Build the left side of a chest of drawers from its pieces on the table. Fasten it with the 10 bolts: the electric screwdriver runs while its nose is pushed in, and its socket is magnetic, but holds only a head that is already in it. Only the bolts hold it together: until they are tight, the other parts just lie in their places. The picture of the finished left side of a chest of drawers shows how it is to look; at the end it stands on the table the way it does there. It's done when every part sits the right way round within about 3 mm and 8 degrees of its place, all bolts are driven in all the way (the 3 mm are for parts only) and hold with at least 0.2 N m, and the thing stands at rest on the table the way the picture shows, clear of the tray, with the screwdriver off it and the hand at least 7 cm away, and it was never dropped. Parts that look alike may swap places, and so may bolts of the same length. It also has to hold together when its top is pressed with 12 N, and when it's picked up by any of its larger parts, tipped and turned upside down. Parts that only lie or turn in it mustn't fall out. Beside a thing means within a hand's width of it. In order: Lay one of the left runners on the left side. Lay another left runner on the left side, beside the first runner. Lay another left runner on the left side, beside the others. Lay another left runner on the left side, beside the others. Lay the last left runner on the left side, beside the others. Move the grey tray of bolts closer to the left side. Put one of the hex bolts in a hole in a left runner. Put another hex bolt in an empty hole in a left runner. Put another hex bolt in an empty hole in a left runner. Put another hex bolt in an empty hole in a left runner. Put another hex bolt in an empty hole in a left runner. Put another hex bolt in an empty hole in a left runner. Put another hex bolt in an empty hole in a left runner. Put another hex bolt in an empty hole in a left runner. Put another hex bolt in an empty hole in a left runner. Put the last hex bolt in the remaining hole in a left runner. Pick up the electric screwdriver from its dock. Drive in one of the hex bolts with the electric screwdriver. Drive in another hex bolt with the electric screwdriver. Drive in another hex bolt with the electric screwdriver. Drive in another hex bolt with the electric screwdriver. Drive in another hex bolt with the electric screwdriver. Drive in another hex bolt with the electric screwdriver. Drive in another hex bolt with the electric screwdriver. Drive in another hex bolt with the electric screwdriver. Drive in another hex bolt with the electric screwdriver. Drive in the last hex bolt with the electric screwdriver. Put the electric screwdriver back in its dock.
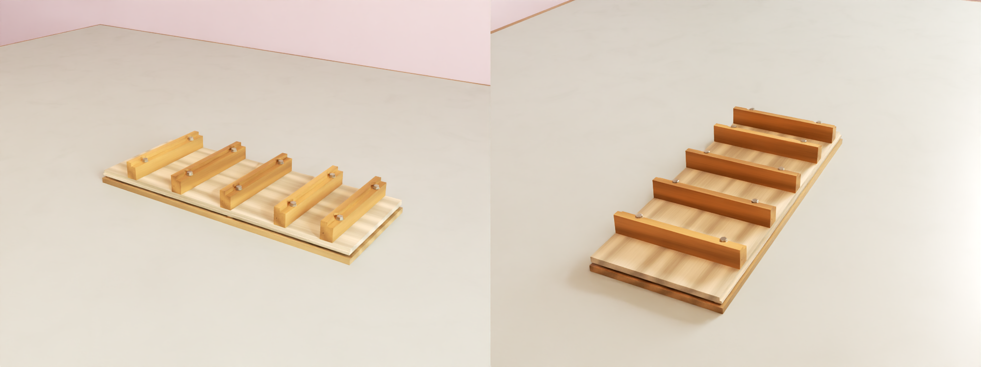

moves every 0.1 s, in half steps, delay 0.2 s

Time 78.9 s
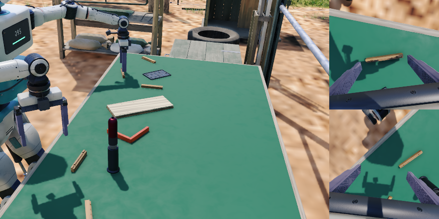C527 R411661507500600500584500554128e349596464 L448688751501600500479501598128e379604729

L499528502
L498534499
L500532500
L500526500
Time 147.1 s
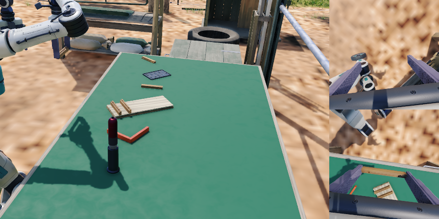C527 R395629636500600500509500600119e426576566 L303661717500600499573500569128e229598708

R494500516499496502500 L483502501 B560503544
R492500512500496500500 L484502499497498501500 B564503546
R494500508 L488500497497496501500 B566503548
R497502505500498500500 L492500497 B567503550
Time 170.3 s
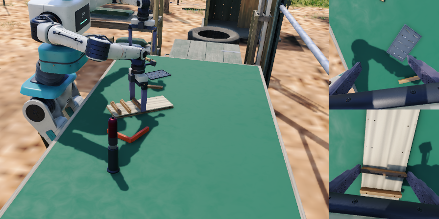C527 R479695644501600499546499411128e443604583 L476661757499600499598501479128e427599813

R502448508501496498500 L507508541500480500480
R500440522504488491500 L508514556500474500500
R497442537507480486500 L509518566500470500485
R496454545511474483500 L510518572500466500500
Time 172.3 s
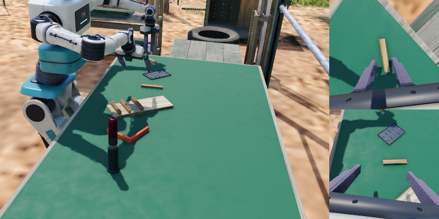C527 R474664690516578560597500474128e440604578 L484686816500600498570501572044e411602819

R497492519510490499500 L500502500
R496496514506492499500
R496496509503496499500
R498496503502498501500
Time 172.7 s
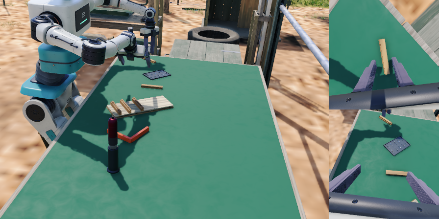C527 R473662696510572569599500485128e440607579 L484689816500600498569501572044e411603819

hold
hold
R500502500
hold
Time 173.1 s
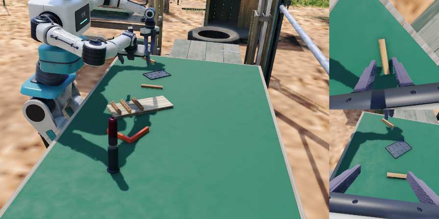C527 R472661697508571570599500488128e440608579 L484689816500600498569501572044e411603819

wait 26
L500502500500500500494
L500508500
L499516502
L499528502502498501504
L499538502
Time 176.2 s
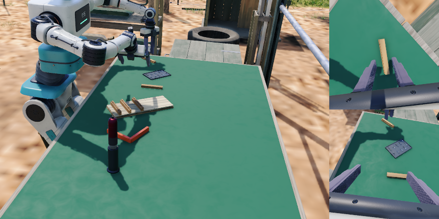C527 R472661697509571570599500488128e440608579 L484689816500600498569501572044e411603819

L502540501
L502532501
L500522500
L500512500
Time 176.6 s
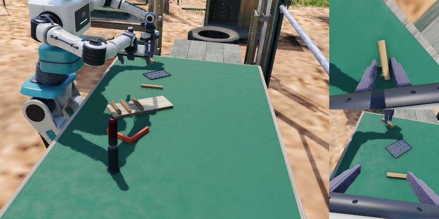C527 R472661697509571570599500488128e440608579 L484697816500600499569501573038e414604818

hold
hold
L500500500500500500475
hold
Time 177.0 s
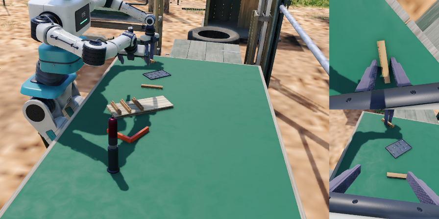C527 R472661697509571570599500488128e440608579 L484700816500600499569501573038e415605818

hold
hold
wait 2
L500498500
L500492500
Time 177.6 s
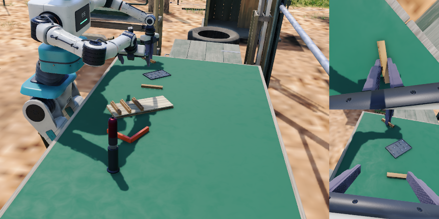C527 R472661697508571570599500488128e440608579 L484700816500600499569501573019e415605818

L500480500499500502492
L499462497496498502500
L499446490496494502500
L495436468493492507500
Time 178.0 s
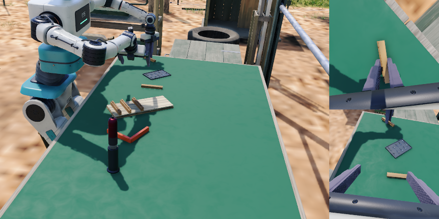C527 R472661697508571570599500488128e440608579 L484697816499600498569502573019e414605818

L491436441489488509500
L490450418487486513500
L487466405484484513500
L487480397482484512500e521494494
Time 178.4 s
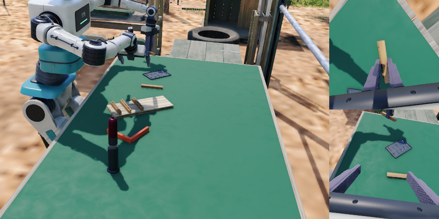C527 R472661697508571570599500488128e440608579 L483683807495600492562509578019e413603819

L485488393482484512500
L485488393482484512500
L486488395481484511500
L488486396481484511500
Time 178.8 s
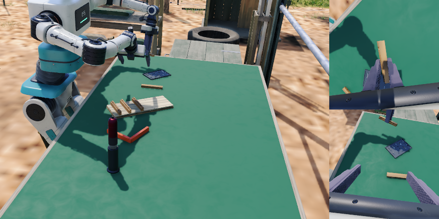C527 R472661697509571570599500488128e440608579 L480679784487597479551525582019e417602817

L490486397482484509500
L489488394480484508500e519498493
L489490394480482508500
L489488394480482508500
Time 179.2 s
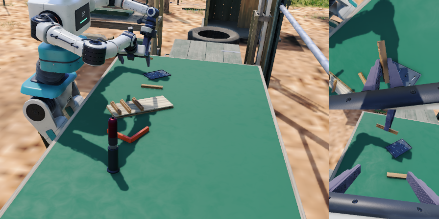C527 R472661697508571570599500488128e440608579 L477676760484592464538540583019e421603816

L489490394479484506500
L490488392479484506500
L491486395479484506500e520502492
L489486401481484504500
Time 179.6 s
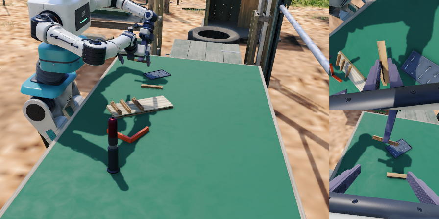C527 R472661697508571570599500488128e440608579 L475674737484584449525554581019e425604814

L490484411482486502500
L490486421483488503500
L497492433486488503500
L500494447490492501500
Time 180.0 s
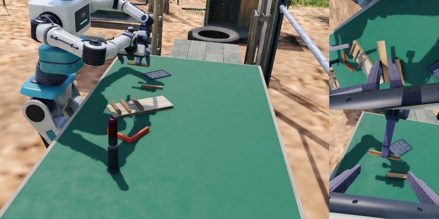C527 R472661697509571570599500488128e440608579 L472670715488576436514565575019e430605812

L500494461491494499500
L501496474493496500500
L499496483
L501498491497498501500
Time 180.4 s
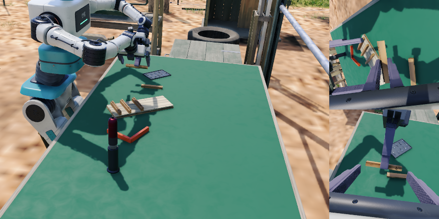C527 R472661697509571570599500488128e440608579 L472669704492571430509570570019e433607809

hold
L499500502500500500500
hold
hold
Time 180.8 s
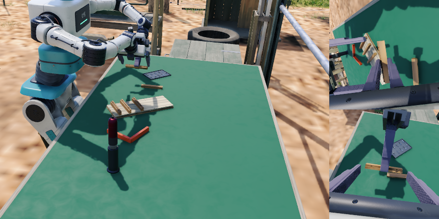C527 R472661697508571570599500488128e440608579 L472669703492570429508572569019e433608809

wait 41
R501502503
R503508507
R503514514
R502522523
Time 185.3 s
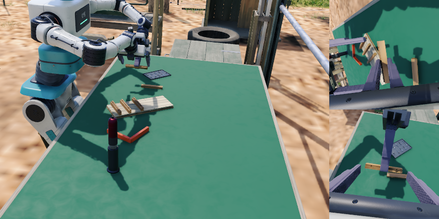C527 R472661697509571570599500488128e441608579 L472669703492570429508572569019e433608809

R500524524
R502524523
R502520516
R503514509
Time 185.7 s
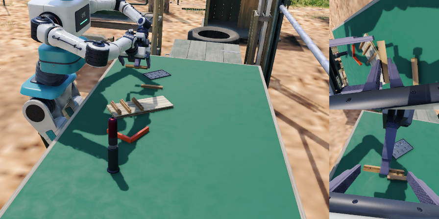C527 R473666701508571570599500488128e443611583 L472669703492570429508571569019e433608809

R501506506
hold
hold
hold
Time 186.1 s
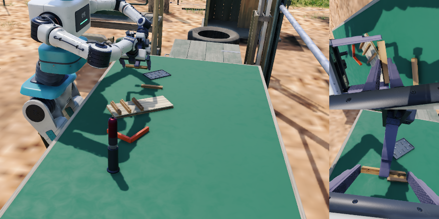C527 R473669704508571570599500488128e444613586 L472669703492570429508572569019e433608809

R500500500500500500485
hold
hold
hold
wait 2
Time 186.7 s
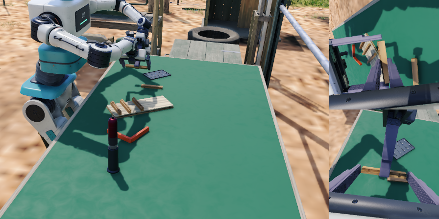C527 R473669704508571570599500488124e444613586 L472669703492570429508572569019e433608809

L500500500500500500526
hold
R500500500500500500490
hold
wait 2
